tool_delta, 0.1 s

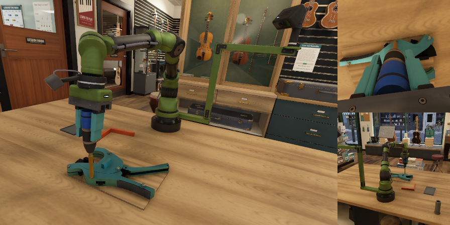R -192 216 415, -4 99 -12, -93 1 37, 37. Camera 388, 3 31 95, 100 -9 0

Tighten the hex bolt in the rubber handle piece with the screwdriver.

R501500495500500500464
